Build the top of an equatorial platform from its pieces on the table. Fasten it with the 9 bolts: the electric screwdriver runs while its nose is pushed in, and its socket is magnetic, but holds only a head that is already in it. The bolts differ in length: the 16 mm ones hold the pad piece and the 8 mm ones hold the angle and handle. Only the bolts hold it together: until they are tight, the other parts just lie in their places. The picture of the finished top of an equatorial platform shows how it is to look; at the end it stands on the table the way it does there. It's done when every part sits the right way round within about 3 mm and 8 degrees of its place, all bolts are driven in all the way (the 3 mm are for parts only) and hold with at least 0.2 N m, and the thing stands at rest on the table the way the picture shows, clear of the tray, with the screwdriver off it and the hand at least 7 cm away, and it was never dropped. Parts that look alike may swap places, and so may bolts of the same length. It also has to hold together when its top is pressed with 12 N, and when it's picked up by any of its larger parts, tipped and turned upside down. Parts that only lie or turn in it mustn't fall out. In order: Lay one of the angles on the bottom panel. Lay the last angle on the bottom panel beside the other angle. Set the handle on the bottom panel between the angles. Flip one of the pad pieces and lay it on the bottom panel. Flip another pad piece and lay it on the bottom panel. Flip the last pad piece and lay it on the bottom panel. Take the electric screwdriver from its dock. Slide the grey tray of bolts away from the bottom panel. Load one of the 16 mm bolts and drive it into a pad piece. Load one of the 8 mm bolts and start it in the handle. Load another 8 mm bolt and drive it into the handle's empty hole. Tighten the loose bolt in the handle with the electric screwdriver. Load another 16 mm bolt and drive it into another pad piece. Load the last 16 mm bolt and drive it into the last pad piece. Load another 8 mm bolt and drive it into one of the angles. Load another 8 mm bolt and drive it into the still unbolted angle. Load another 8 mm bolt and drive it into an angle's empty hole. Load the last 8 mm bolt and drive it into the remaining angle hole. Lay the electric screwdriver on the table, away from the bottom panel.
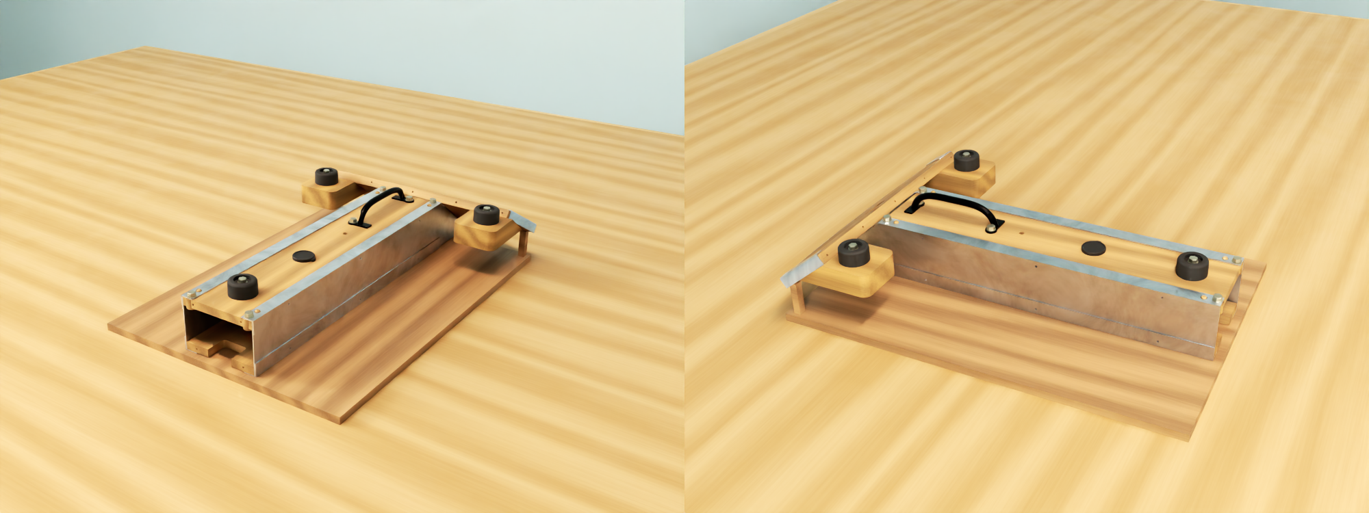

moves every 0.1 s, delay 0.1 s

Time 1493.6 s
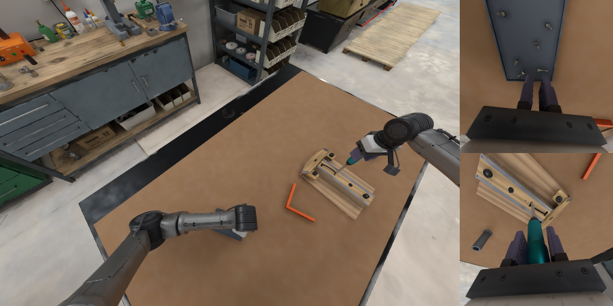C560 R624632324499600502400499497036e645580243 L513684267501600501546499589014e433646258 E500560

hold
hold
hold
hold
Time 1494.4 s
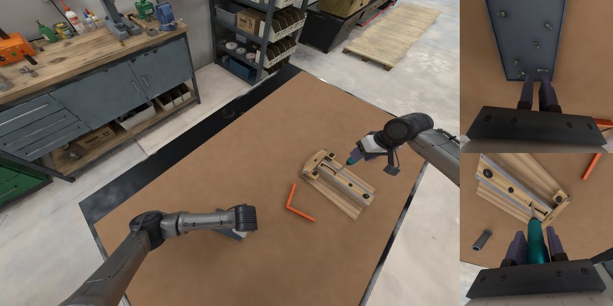C560 R624632324499600502400499497036e645580243 L513684267501600501546499589014e433646258 E500560

hold
hold
hold
hold
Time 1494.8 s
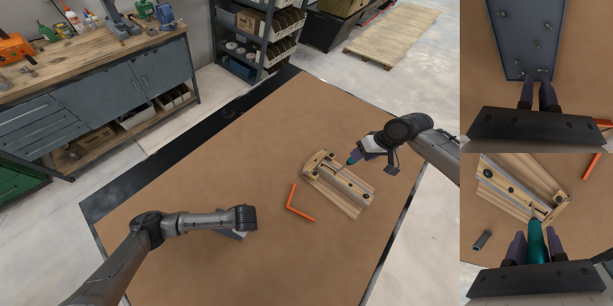C560 R624632324499600502400499497036e645580243 L513684267501600501546499589014e433646258 E500560

hold
hold
hold
hold
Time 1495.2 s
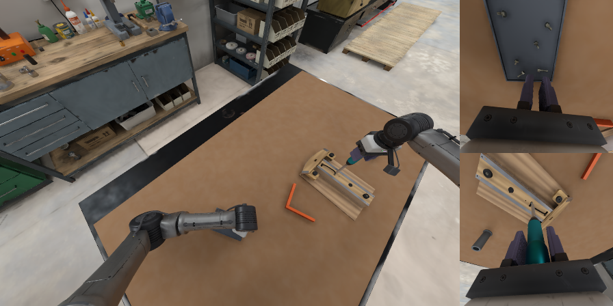C560 R624632324499600502400499497036e645580243 L513684267501600501546499589014e433646258 E500560

hold
hold
hold
hold
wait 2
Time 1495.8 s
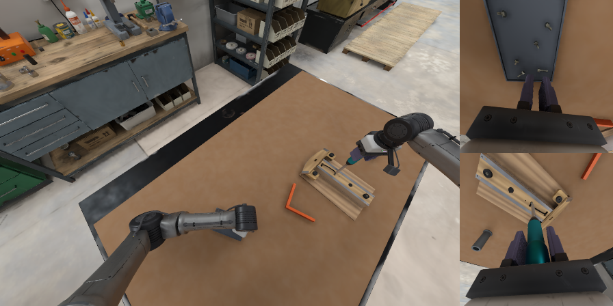C560 R624632324499600502400499497036e645580243 L513684267501600501546499589014e433646258 E500560

hold
hold
hold
hold
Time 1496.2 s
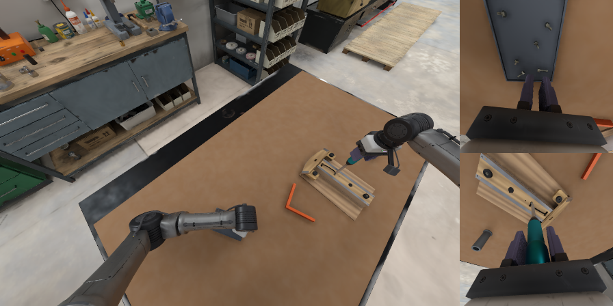C560 R624632324499600502400499497036e645580243 L513684267501600501546499589014e433646258 E500560

hold
hold
hold
hold
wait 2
